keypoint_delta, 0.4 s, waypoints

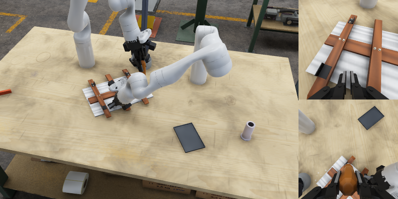R -33 784 1000, 24 97 -9, -36 1 -93, 30. L -169 976 937, -43 79 44, 71 -1 70, 8. Camera 1014, 0 71 70, 100 0 0

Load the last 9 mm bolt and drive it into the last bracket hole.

R500504501487500472509500528 L501507500502501502496501496
